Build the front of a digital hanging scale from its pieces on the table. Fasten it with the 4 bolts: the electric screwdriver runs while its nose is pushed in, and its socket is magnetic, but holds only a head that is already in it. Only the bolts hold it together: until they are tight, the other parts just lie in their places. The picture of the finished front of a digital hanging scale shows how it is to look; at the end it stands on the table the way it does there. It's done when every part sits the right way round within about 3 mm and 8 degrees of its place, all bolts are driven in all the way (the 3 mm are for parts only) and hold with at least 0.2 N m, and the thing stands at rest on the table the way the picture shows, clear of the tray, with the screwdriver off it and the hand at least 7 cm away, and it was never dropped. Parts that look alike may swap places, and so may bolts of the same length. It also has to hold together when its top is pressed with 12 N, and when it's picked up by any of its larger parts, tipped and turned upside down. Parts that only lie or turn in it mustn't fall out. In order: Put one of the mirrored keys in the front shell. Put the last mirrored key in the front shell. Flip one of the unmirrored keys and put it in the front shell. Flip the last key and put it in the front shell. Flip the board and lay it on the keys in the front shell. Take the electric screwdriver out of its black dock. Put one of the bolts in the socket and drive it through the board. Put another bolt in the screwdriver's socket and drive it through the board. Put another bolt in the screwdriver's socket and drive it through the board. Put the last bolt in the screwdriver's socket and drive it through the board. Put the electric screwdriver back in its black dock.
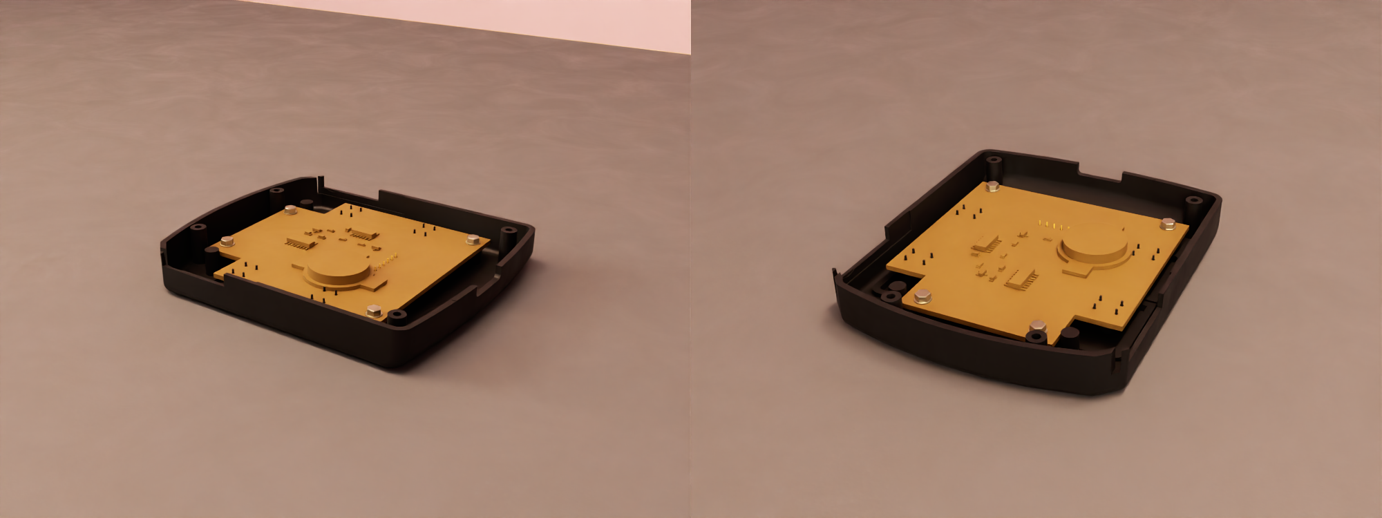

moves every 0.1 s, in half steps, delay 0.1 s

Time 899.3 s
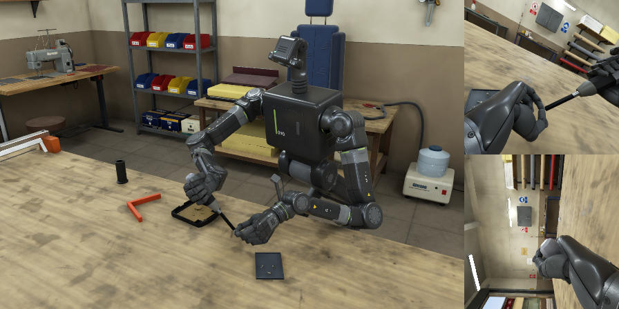C522 R476621495533446422419527447000t536565602i520537570m505536570r491531567l479529566e465640619 L499664497410542511516510598000t518461606i519448607m507455563r489457556l478458551e613679542

Lt500497499i500502499
Lt500498499m500500502r500500501l501501501
Lt500499499i500501500m500501503r500500502l501501502
Lm500501504r500501503l501501502
Lm500501504r500501503l500501502
Lr500501503l500501502
Lm500500503l500501502
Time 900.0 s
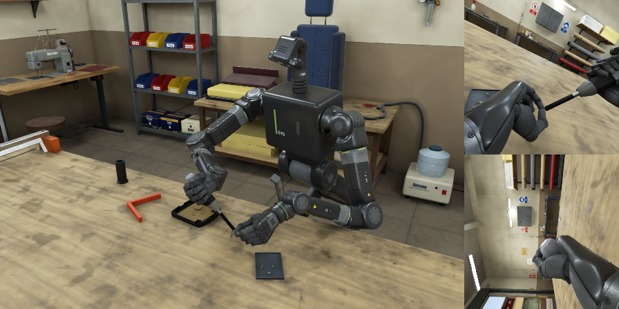C522 R476621495533446422419527447000t536565602i520537570m505536570r491531567l479529566e465640619 L499664497410542511516510598000t518461606i519448608m507457568r490459560l478460554e613679542

Lt500500499i500500499r500500502l501501502
Lm500500502r500500502
Rm500506484l499512481 Ll500500501
Li500501500m499500501l500500501
R498494502 Lr500500501
R496490502 Lm500500501
R492484503 Lt500500501
R490480505
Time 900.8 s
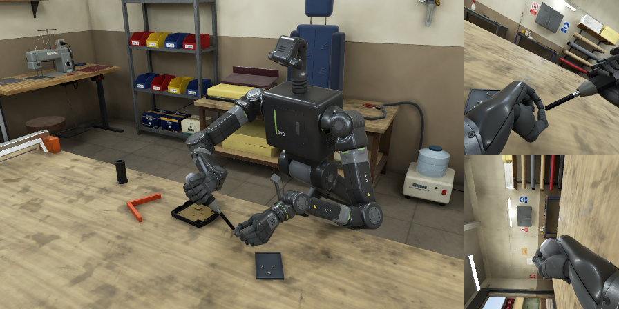C522 R476620495533446422419527447000t536565602i520537570m506536570r491531567l479529566e465640619 L499664497410542511516510598000t517461605i519448607m506457571r490459563l479461557e612679542

R487476507e488482505
R485476507r498511480
hold
R494492504l498512481 Lt500499500
hold
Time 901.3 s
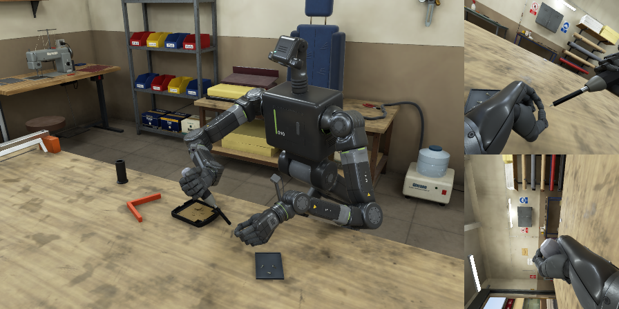C522 R473616496533446422419527448000t536565602i520537570m506536570r491531567l479529566e463637620 L499664497410542511516510598000t517461606i519448607m507457571r490459563l479461557e612679542

hold
Rr499511480
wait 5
Rt498508495
hold
hold
hold
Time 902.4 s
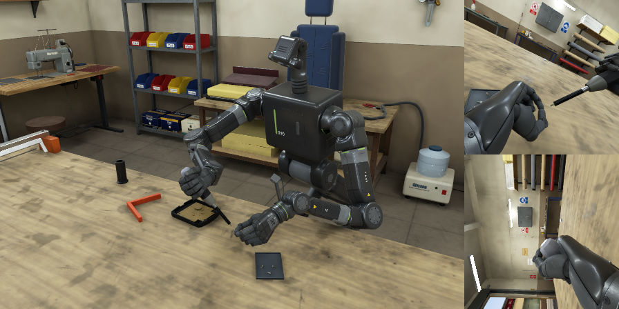C522 R472616496533446422419527447000t536565602i520537570m506536570r491531567l479529566e463637620 L499664497410542511516510598000t518461606i519448607m507457571r490459563l479461557e612679542

hold
Rl499512481
hold
Rm499506484
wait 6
Rl498512481
hold
hold
hold
hold
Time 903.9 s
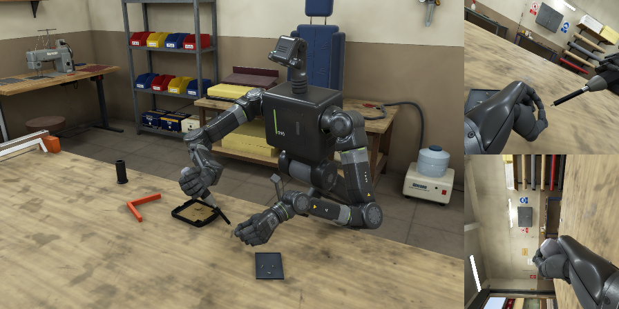C522 R472616496533446422419527447000t536565602i520537570m505536570r491531567l479529566e463637620 L499664497410542511516510598000t518461606i519448607m507457571r490459563l479461557e612679542

Rm500506484r499511481
hold
hold
hold
hold
hold
Rl499512481
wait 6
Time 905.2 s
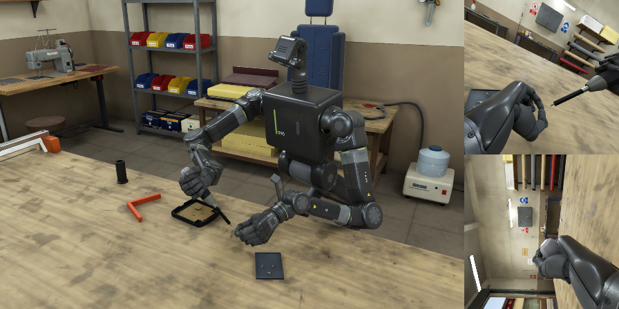C522 R472616496533446422419527447000t536565602i520537570m506536570r491531567l479529566e463637620 L499664497410542511516510598000t518461606i519448607m507457571r490459563l479461557e612679542

Rl498512481
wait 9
Rm499506484
Rr498511481
hold
hold
hold
hold
hold
Rl499512481
hold
Rm500506484r499511481
hold
hold
hold
hold
hold
hold
hold
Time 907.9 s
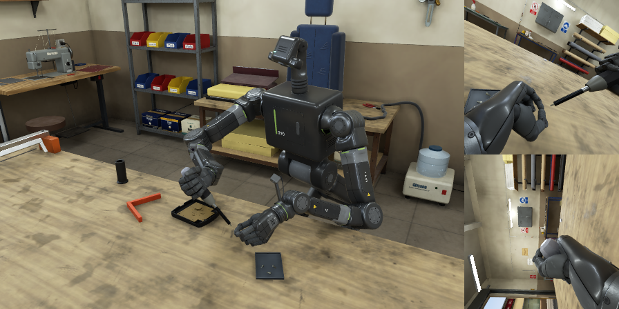C522 R472616496533446422419527447000t536565602i520537570m506536570r491531567l479529566e463637620 L499664497410542511516510598000t518461606i519448607m507457571r490459563l479461557e612679542

hold
hold
hold
hold
hold
hold
Rl498512482
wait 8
Rl498512481
hold
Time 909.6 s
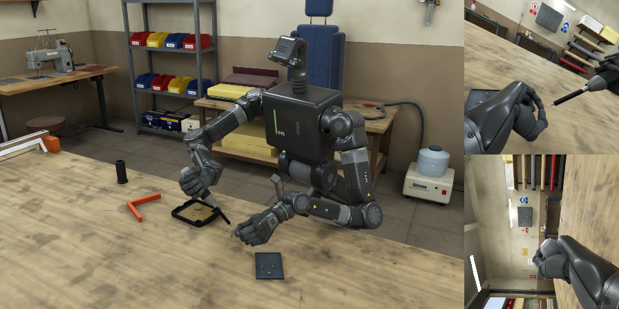C522 R472616496533446422419527447000t536565602i520537570m506536570r491531567l479529566e463637620 L499664497410542511516510598000t518461606i519448607m507457571r490459563l479461557e612679542

hold
Rl499512481
Rm499506484
hold
Rt497509495
hold
hold
Rl498512481
Rt498509494
hold
Rm500506484
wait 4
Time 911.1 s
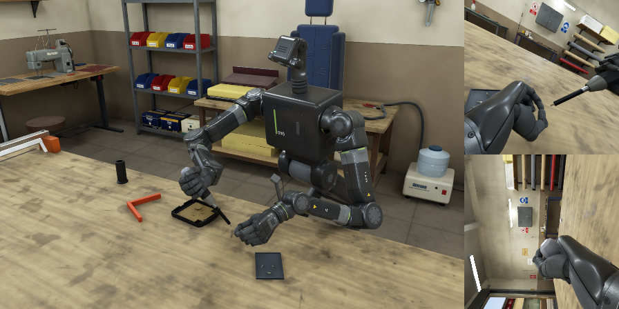C522 R472616496533446422419527447000t535565602i520537570m505536570r491531567l479529566e463637620 L499664497410542511516510598000t518461606i519448607m507457571r490459563l479461557e612679542

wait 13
Rt499509493
hold
Rl499512480
Rr499511481
hold
Rt498508495
hold
hold
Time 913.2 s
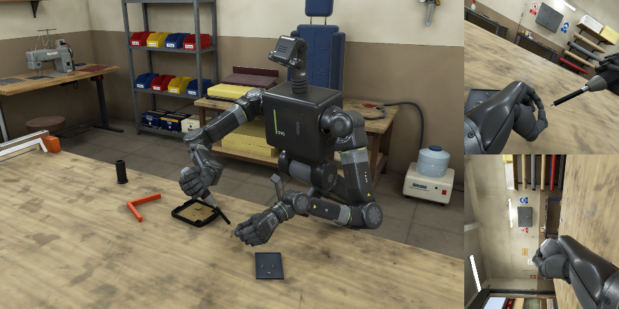C522 R472616496533446422419527447000t536566601i520537570m506536570r491531567l479529566e463637620 L499664497410542511516510598000t518461606i519448607m507457571r490459563l479461557e612679542

hold
hold
Rl498512481
Rm499506484
Rt497508495
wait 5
Rl499512481
hold
Rm500506484
hold
Rt498508495
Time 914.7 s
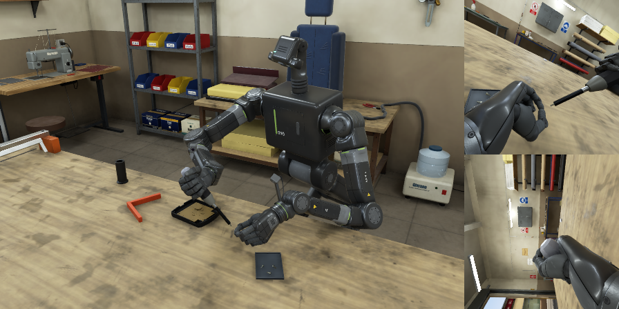C522 R472616496533446422419527447000t536565602i520537570m506536570r491531567l479529566e463637620 L499664497410542511516510598000t518461606i519448607m507457571r490459563l479461557e612679542

hold
hold
hold
hold
Rl498512481
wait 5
L498498502500502498500m500500501l500500501
R495498508502504504500 L494498506498504496500t500502500i500498500m500500502r500501501
R491496515504508506500 L487496507497508492500t500504500i499494500r500500502l500500502
R484494527505514512500 L481496513495514488500t500505500i499492500m499500502r500500502
R477490537507520515500 L475496518493522482500r500500502
R473490546511526519500 L466492526490528475500
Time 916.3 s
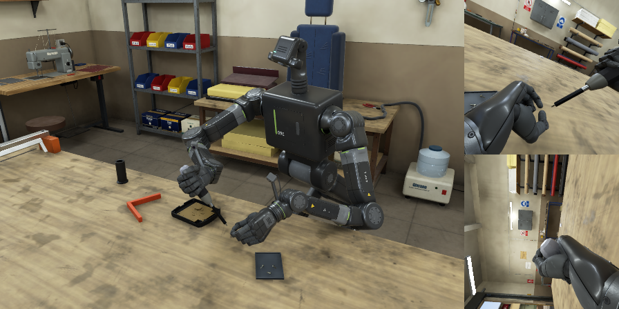C522 R470616499530449419415523453000t536565602i520537570m506536570r491531567l479529566e461636622 L496664498413547516523511597001t517465606i518442607m506457573r490459565l478461559e612678539

R470490552513530521500e472470532 L460490531488534471500
R468492554514530523500 L454490535486538469500
R464496556515530521500 L454494535484538469500
R462496558517532521500l499512481 L452494535482538469500
R505498492500496498500t499508495m499506484e502502494 L500502500500500500500
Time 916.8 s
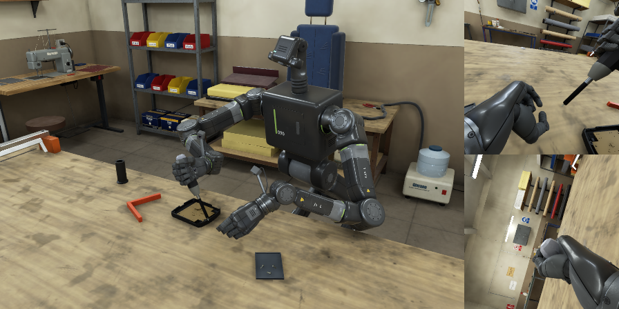C522 R462615511517462409403511477000t536565602i520537570m506535570r491531567l479529566e455631630 L488664505429565529547512588003t517466606i518440608m506457574r490460566l478461559e606667524

hold
R524498472493484489500r498511481
hold
hold
hold
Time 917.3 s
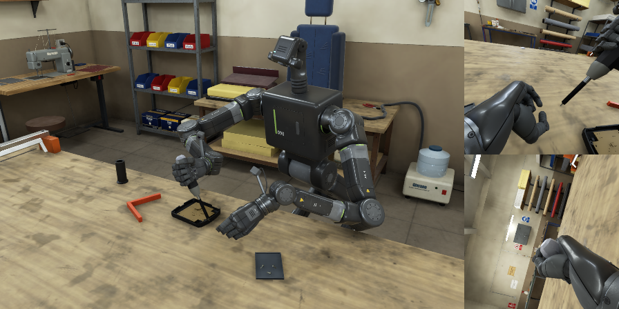C522 R463616509520460410405513473000t536565602i520537570m505535570r491531567l479529566e455631630 L488665505430565529547511587003t517466606i518440608m506457574r490460566l478461559e605667524

hold
Rm500506484l498512481
Rt498508495r499511481
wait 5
Rt497509495
hold
hold
hold
Rt498509494
hold
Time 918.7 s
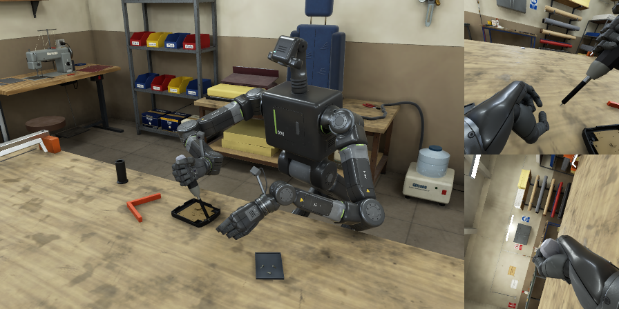C522 R463615509520460410405513473000t536565602i520537570m505535570r491531567l479529566e455631630 L488665505430565530547511587003t517466606i518440608m506457574r490460566l478461559e605667524

Rl499512481
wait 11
Rl498512482
hold
hold
hold
hold
hold
hold
Ri502508484
hold
Rt498509493
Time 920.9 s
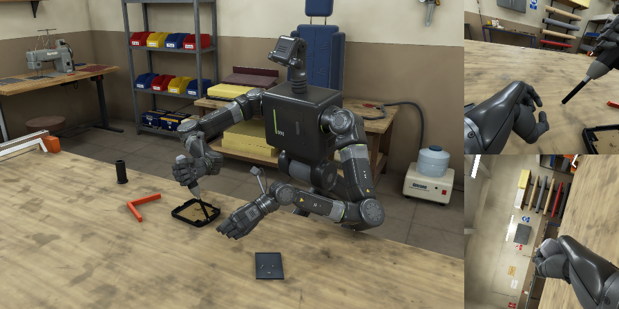C522 R463615509520460410405513473000t536565602i520537570m505535570r491531567l479529566e455631630 L488665505430565530547511587003t517466606i518440608m506457574r490460566l478461559e605667524

Ri501508484
hold
hold
Rt498508495
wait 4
Rt498508495
hold
Rl499512481
Rt498507496
hold
hold
hold
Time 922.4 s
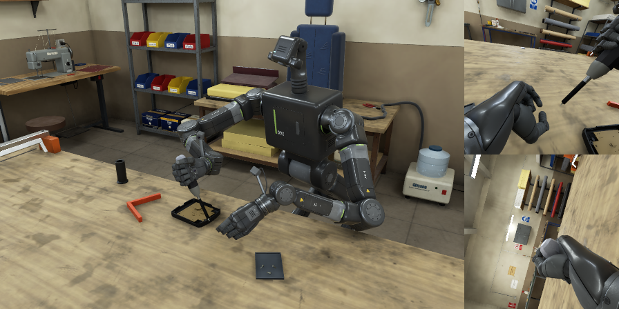C522 R463615509520460410405513473000t536565602i520537570m506535570r491531567l479529566e455631630 L488665505430565530547511587003t517466606i518440608m506457574r490460566l478461559e605667524

Rl498512481
hold
Ri500508484
hold
hold
Ri501508484
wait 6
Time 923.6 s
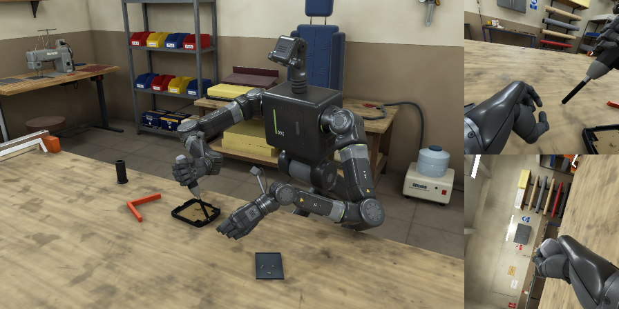C522 R463615509520460410405513473000t536565602i520537570m505535570r491531567l479529566e455631630 L488665505430565530547511587003t517466606i518440608m506457574r490460566l478461559e605667524

hold
Rm499506485
hold
hold
hold
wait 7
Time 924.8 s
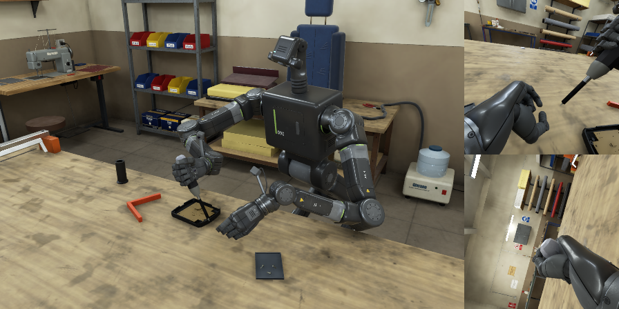C522 R463615509520460410405513473000t536565602i520537570m505535570r491531567l479529566e455631630 L488665505430565530547511587003t517466606i518440608m506457574r490460566l478461559e605667524

Rm500506485r499511482
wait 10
Rr498511481
hold
hold
hold
hold
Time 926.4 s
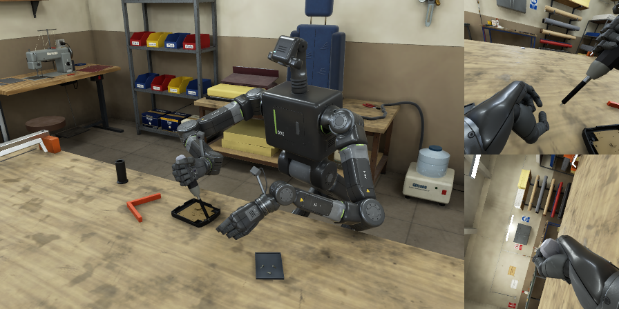C522 R463615509520460410405513473000t536565602i520537570m505535570r491531567l479529566e455631630 L488665505430565530547511587003t517466606i518440608m506457574r490460566l478461559e605667524

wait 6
Ri502508484r499511481
hold
hold
hold
hold
Ri501508484
hold
hold
hold
hold
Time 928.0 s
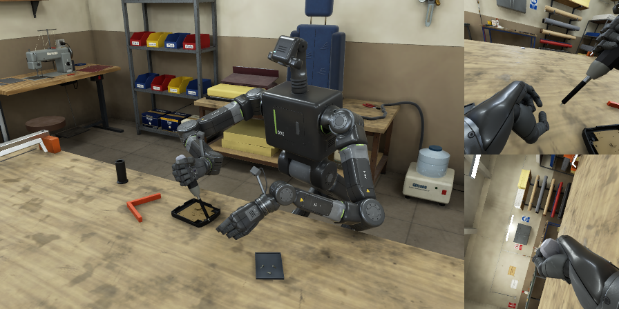C522 R463615509520460410405513473000t536565602i520537570m505535570r491531567l479529566e455631630 L488665505430565530547511587003t517466606i518440608m506457574r490460566l478461559e605667524

hold
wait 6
Ri500508484
hold
hold
hold
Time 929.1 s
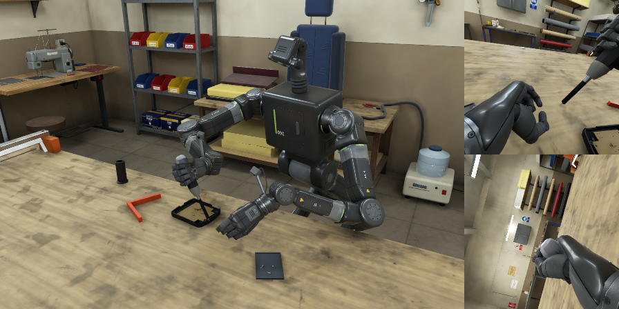C522 R463615509520460410405513473000t536565602i520537570m505535570r491531567l479529566e455631630 L488665505430565530547511587003t517466606i518440608m506457574r490460566l478461559e605667524

hold
hold
hold
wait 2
Ri501508485
hold
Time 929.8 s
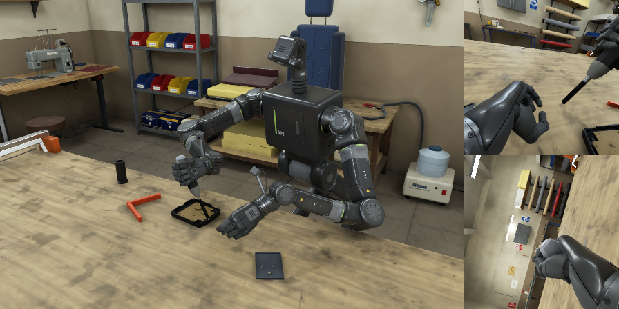C522 R463615509520460410405513473000t536565602i520537570m505535570r491531567l479529566e455631630 L488665505430565530547511587003t517466606i518440608m506457574r490460566l478461559e605667524

hold
hold
Rl499512482
hold
hold
hold
Ri501508484
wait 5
Rl498512482
hold
hold
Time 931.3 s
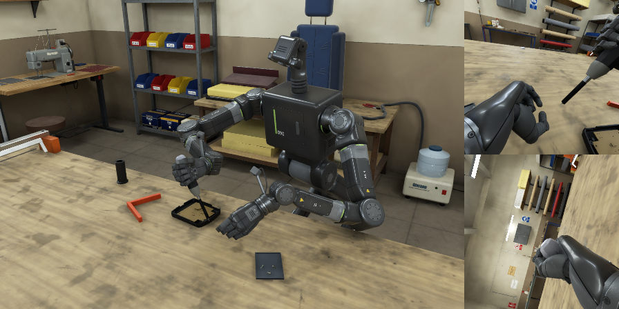C522 R463615509520460410405513473000t536565602i520537570m505535570r491531567l479529566e455631630 L488665505430565530547511587003t517466606i518440608m506457574r490460566l478461559e605667524

Le512476477
Rm499506484 Le519454457
L502496498e524438447
Le519440453
Le515440455
Le511440459
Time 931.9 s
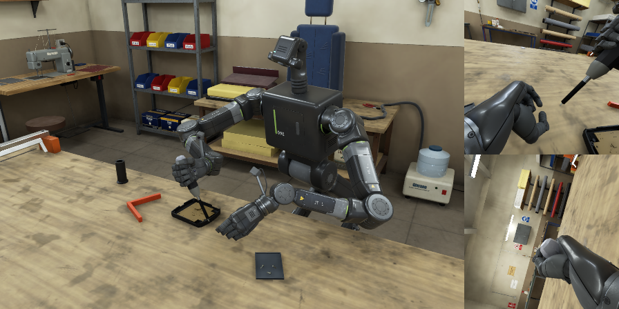C522 R464615509520460410405513473000t536565602i520537570m505535570r491531567l479529566e455631630 L488665505430565530547511587003t517466606i518440608m506457574r490460566l478461559e609658515

Rm500506484 Le507440462
Rt497507496 Le504452472
L502498502
Rl498512481
hold
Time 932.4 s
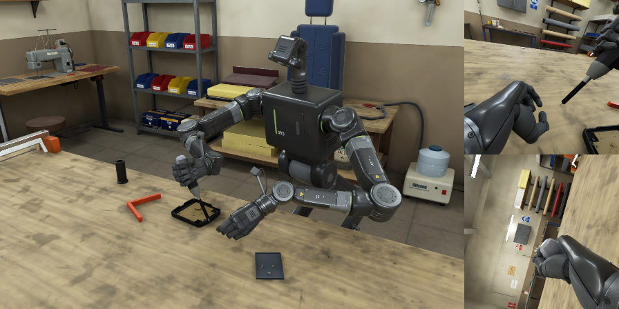C522 R464616509520460410405513473000t535565602i520537570m505535570r491531567l479529566e455631630 L488665505430565530547511588003t517466606i518440608m506457574r490460566l478461559e611646508

hold
hold
Rt498508495
hold
hold
Ri502508484l499512481
hold
hold
Rt498508495i501508484
hold
hold
hold
hold
Rl498512481
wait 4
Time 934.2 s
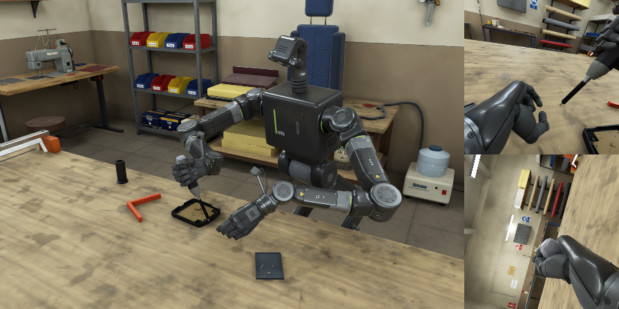C522 R464616509520460410405513473000t536565602i520537570m505535570r491531567l479529566e455631630 L488665505430565530547511587003t517466606i518440608m506457574r490460566l478461559e611646508

hold
R500496504
R495496508504504502500 L496498506498504496500
R491496515506508504500 L489498509496508494500
R486494525507512509500 L481496515493514489500
R479494537509518511500t499508495 L475496520491520485500
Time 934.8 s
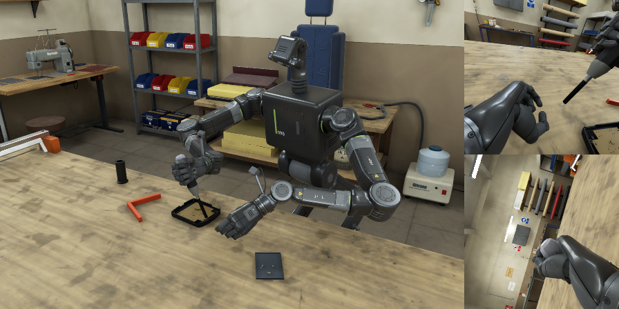C522 R463615510518462409404512476000t536565602i520537570m505535570r491531567l479529566e455631630 L487665506433567531550511586003t517466606i518440608m506457574r490460566l478461559e610645507

R473492544513524515500e485480521 L468494526487526479500
R471492546515526517500 L464494528484530475500
R471496546517528517500 L458494529482534473500
R471500546517528517500 L452494531480536473500
R473504548519530517500t498508494e491484517 L450496535480538473500
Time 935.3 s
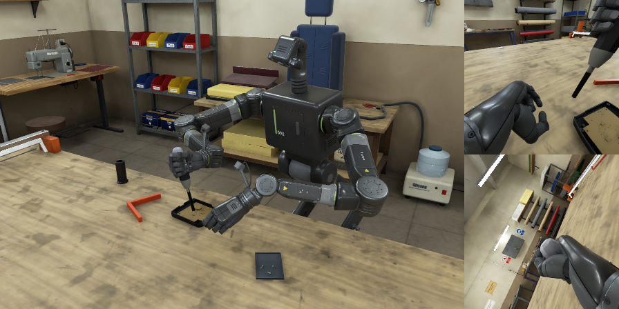C522 R456615520503474403400501497000t536565602i520537570m505535570r491531567l479529566e452627636 L479665512454582536571509570003t517466606i518440608m506457574r490460566l478461559e598638503

R473506546519530515500m500507485 L450496535480536473500
R475512544519530513500 L452494533480536475500
R477518539519528513500 L458496531479532479500
R480518533517524511500i500508484 L464496528481528481500
R484514525515520509500t498507496 L472498522485522485500
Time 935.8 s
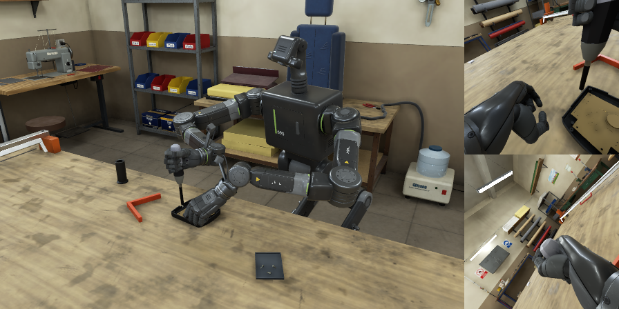C522 R449619530482488402403487520000t536566601i520537570m506535570r491530567l479529566e450625640 L468665519482594530589502546003t517466606i518440608m506457574r490460566l478461559e578630503

R491512517512514507500e504518500 L481498517491516489500e459480509
R495508512508510505500i501508484 L489500511494510494500
L495498508
hold
hold
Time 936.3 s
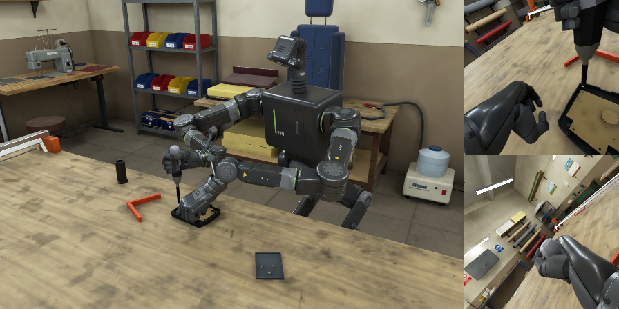C522 R446622533473493404406481527000t536565602i520537570m506535570r491530567l479529566e450628640 L464665522492596526593498537003t517466606i518440608m506457574r490460566l478461559e569626505

L502498500
hold
Rt497507496m499506485
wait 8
Rt498507495
Rl499512481
hold
hold
Rm500507485
Rt499507496
hold
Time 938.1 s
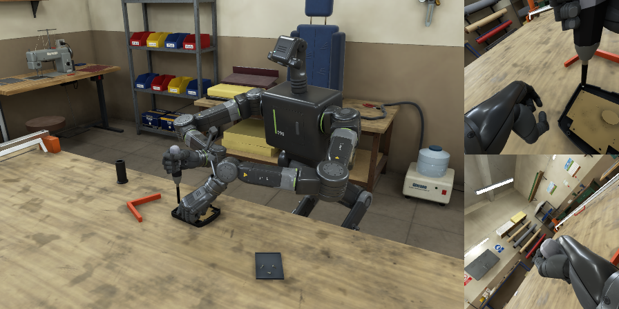C522 R446622533473493404406481527000t535566601i520537570m505535570r491531567l479529566e450628640 L464665522492596526593498537003t517466606i518440608m506457574r490460566l478461559e570626505

Rl498512481
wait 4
Ri502508484
hold
hold
Ri501508484
hold
hold
hold
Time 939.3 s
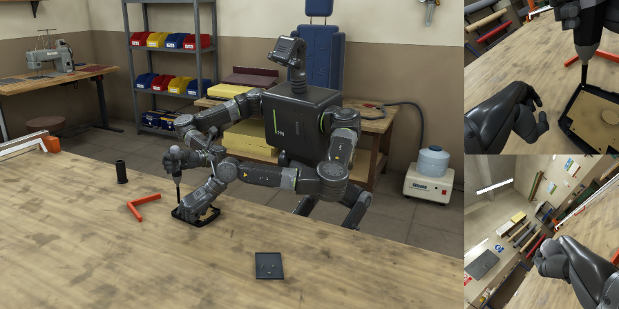C522 R446622533473493404406481527000t536565602i520537570m505535570r491530567l479529566e450628640 L464665522492596526593498537003t517466606i518440608m506457574r490460566l478461559e569626505

hold
Rt497508495
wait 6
Rt498508495
hold
Ri501508484
hold
Rl499512481
hold
hold
hold
hold
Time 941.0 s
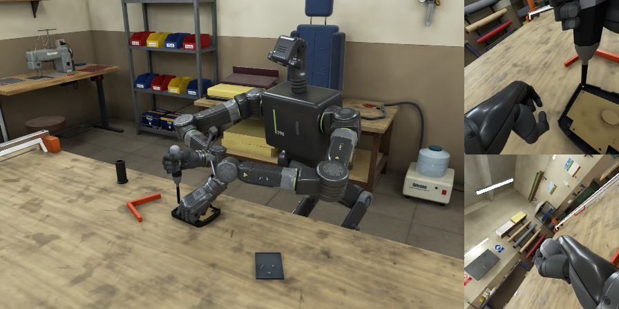C522 R446622533473493404406481527000t536565602i520537570m505535570r491530567l479529566e450628640 L464665522492596526593498537003t517466606i518440608m506457574r490460566l478461559e569626505

hold
hold
hold
hold
Rl498512482
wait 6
R502498502
R500504502
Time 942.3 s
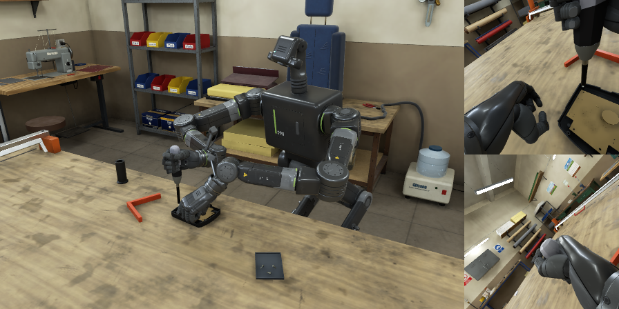C522 R446622533473493404406481527000t536565602i520537570m505535570r491530567l479529566e450628640 L464665522492596526593498537003t517466606i518440608m506457574r490460566l478461559e569626505

R500510502
R498518502t499508495
R500522502
R502524502
R502520502t498508495
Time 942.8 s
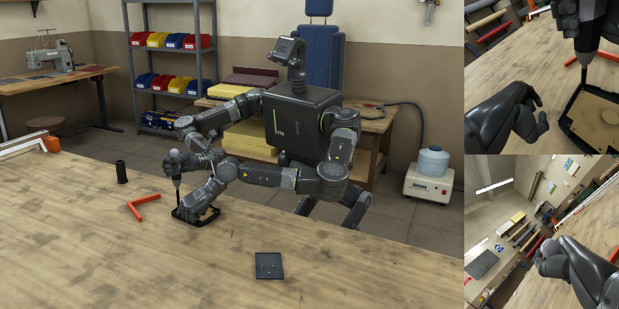C522 R446626533473493404406482527000t536565602i520537570m505535570r491530567l479529566e451630641 L464665522492596526593498537003t517466606i518440608m506457574r490460566l478461559e569626505

R500512502
R500504502
hold
R502498502
hold
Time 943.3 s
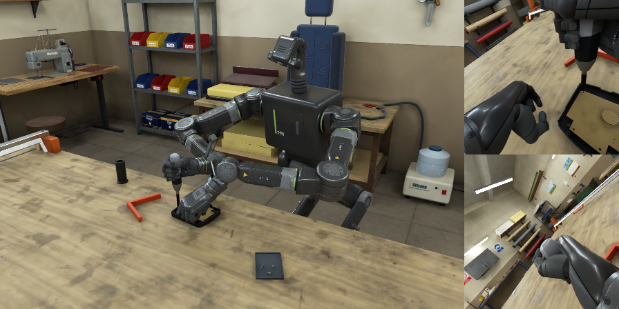C522 R446629534474493404406481527000t536565602i520537570m505535570r491530567l479529566e451632641 L464665522492596526593498537003t517466606i518440608m506457574r490460566l478461559e569626505

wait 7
Rt497508495
hold
hold
hold
hold
Rl498512481
hold
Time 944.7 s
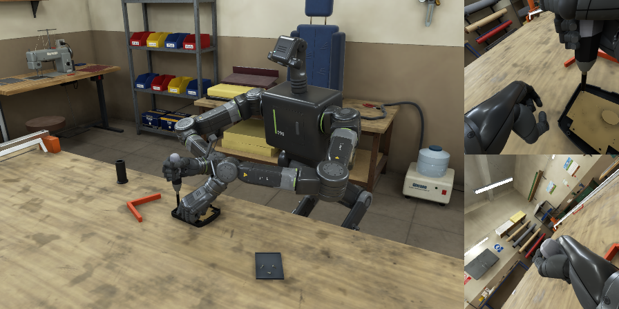C522 R446629534473493404406481527000t536565602i520537570m505535570r491530567l479529566e452632641 L464665522492596526593498537003t517466606i518440608m506457574r490460566l478461559e569626505

Rt498508495i500508484
hold
hold
Ri501508484
hold
hold
hold
hold
hold
Rl499512481
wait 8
Ri502508484
R502498504l498512482
R502500504
R502504504i501508484
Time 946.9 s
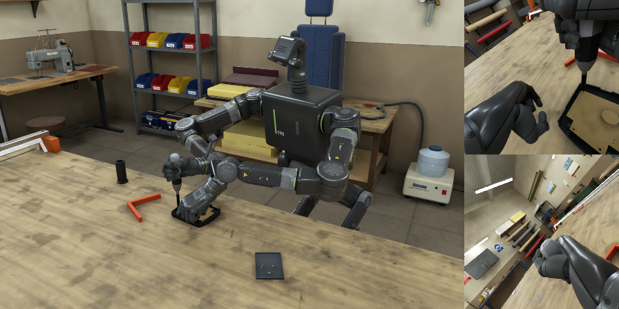C522 R446629534474493404406481527000t536565602i520537570m505535570r491530567l479529566e451632641 L464665522492596526593498537003t517466606i518440608m506457574r490460566l478461559e569626505

R502504502
R502504500
R502502500
R502502500
R502502502
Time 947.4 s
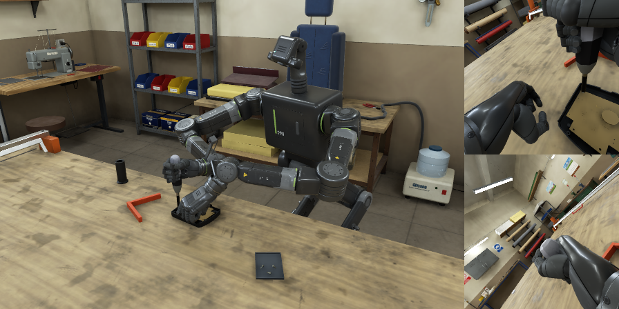C522 R446631534473493404406481527000t536565602i520537570m505535570r491530567l479529566e452633641 L464665522492596526593498537003t517466606i518440608m506457574r490460566l478461559e569626505

R502502502t499508495
R502502502
R502496502
Rr498511482
hold
hold
